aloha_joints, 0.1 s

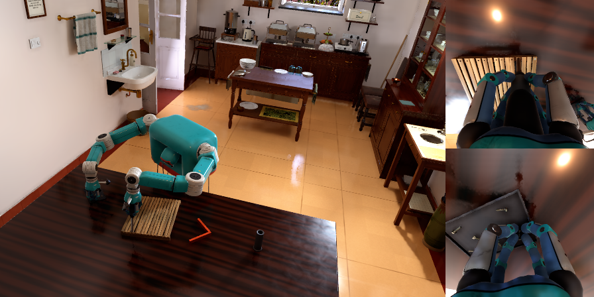R joints 71 33 -60 72 73 -91 41, 554 -158 775, 0 1 -100, 99 15 0, 11, tips 0 -12 123, 12 0 123, 0 13 123, -12 0 123. L joints 84 54 -65 86 -90 92 43, 546 237 918, 7 -3 -100, 99 -12 8, 22, tips 0 19 122, 19 0 122, 0 -17 122, -17 0 122. Torso joints 348. Base. Camera 1261 1415 2069, -66 -57 -49, -69 72 8
[1.474, 0.949, -1.130, 1.501, -1.564, 1.608, 0.742, 0.18, 0.000, 0.019, 0.122, 0.019, 0.000, 0.122, 0.000, -0.017, 0.122, -0.017, 0.000, 0.122, 1.246, 0.575, -1.052, 1.255, 1.278, -1.584, 0.711, 0.09, 0.000, -0.012, 0.123, 0.012, 0.000, 0.123, 0.000, 0.013, 0.123, -0.012, 0.000, 0.123, 0.348, 0.000, 0.000, 0.000]

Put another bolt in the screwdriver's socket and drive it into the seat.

[1.470, 0.948, -1.134, 1.502, -1.574, 1.602, 0.743, 0.06, -0.001, -0.002, 0.110, -0.011, -0.003, 0.103, -0.004, 0.014, 0.099, 0.016, -0.003, 0.098, 1.242, 0.573, -1.055, 1.253, 1.275, -1.580, 0.711, 0.02, 0.000, -0.008, 0.123, 0.007, 0.000, 0.123, 0.000, 0.008, 0.123, -0.008, 0.000, 0.123, 0.347, 0.000, 0.000, 0.000]
